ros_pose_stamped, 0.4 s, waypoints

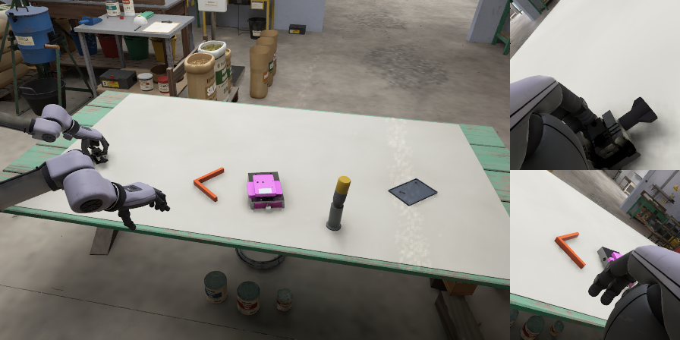R 418 -271 172, 13 11 -99, 75 64 17, 66, tips 14 6 124, 24 87 125, 5 87 125, -14 88 122, -37 87 110. L 264 315 21, -1 -1 -100, -93 -36 1, 30, tips 15 -24 124, 22 -68 125, 5 -70 125, -12 -42 56, -27 -39 52. Base. Camera 459 -1042 827, 27 77 -58, 95 -32 1
right_pose: {position: {x: 0.4178, y: -0.2715, z: 0.1720}, orientation: {x: 0.420, y: 0.904, z: 0.077, w: 0.036}}
right_gripper: {position: 0.0657}
right_thumb: {thumb_x: 0.0144, thumb_y: 0.0064, thumb_z: 0.1240}
right_index: {index_x: 0.0241, index_y: 0.0868, index_z: 0.1253}
right_middle: {middle_x: 0.0050, middle_y: 0.0873, middle_z: 0.1255}
right_ring: {ring_x: -0.0144, ring_y: 0.0876, ring_z: 0.1219}
right_little: {little_x: -0.0366, little_y: 0.0875, little_z: 0.1096}
left_pose: {position: {x: 0.2635, y: 0.3152, z: 0.0206}, orientation: {x: 0.825, y: -0.565, z: -0.001, w: 0.006}}
left_gripper: {position: 0.0303}
left_thumb: {thumb_x: 0.0148, thumb_y: -0.0236, thumb_z: 0.1243}
left_index: {index_x: 0.0224, index_y: -0.0681, index_z: 0.1252}
left_middle: {middle_x: 0.0050, middle_y: -0.0696, middle_z: 0.1251}
left_ring: {ring_x: -0.0117, ring_y: -0.0417, ring_z: 0.0562}
left_little: {little_x: -0.0275, little_y: -0.0389, little_z: 0.0517}
base: {forward: 0.0000, left: 0.0000, turn_left: 0.000}

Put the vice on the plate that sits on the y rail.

right_pose: {position: {x: 0.4180, y: -0.2712, z: 0.1720}, orientation: {x: 0.420, y: 0.904, z: 0.077, w: 0.036}}
right_gripper: {position: 0.0656}
right_thumb: {thumb_x: 0.0145, thumb_y: 0.0064, thumb_z: 0.1240}
right_index: {index_x: 0.0239, index_y: 0.0867, index_z: 0.1253}
right_middle: {middle_x: 0.0050, middle_y: 0.0878, middle_z: 0.1256}
right_ring: {ring_x: -0.0145, ring_y: 0.0877, ring_z: 0.1219}
right_little: {little_x: -0.0370, little_y: 0.0874, little_z: 0.1096}
left_pose: {position: {x: 0.2659, y: 0.3144, z: 0.0784}, orientation: {x: 0.825, y: -0.565, z: 0.000, w: 0.005}}
left_gripper: {position: 0.0154}
left_thumb: {thumb_x: 0.0180, thumb_y: -0.0518, thumb_z: 0.1152}
left_index: {index_x: 0.0214, index_y: -0.0531, index_z: 0.1211}
left_middle: {middle_x: 0.0050, middle_y: -0.0562, middle_z: 0.1200}
left_ring: {ring_x: -0.0115, ring_y: -0.0419, ring_z: 0.0559}
left_little: {little_x: -0.0275, little_y: -0.0399, little_z: 0.0507}
base: {forward: 0.0002, left: 0.0001, turn_left: 0.000}
